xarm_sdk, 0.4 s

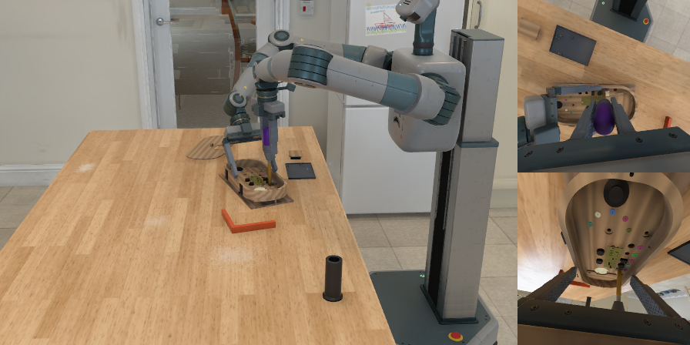R 594 43 828, -24 67 -70, -94 -34 0, 128. L 546 51 906, -4 -2 -100, -49 87 0, 34. Base. Camera 646 1947 1562, -3 -93 -36, -100 4 -1
right.set_servo_cartesian([594.3, 42.5, 828.3, -180.0, 45.3, -70.2])
right.set_gripper_position(847)
left.set_servo_cartesian([546.0, 50.7, 906.0, 179.9, -2.9, -150.4])
left.set_gripper_position(229)
base.move(0.0, 0.0, 0.0)

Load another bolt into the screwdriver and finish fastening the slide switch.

right.set_servo_cartesian([594.2, 42.5, 828.2, -180.0, 45.3, -70.3])
left.set_servo_cartesian([546.1, 50.3, 905.6, 180.0, -3.0, -150.4])
left.set_gripper_position(162)
base.move(-0.1, 0.0, 0.0)
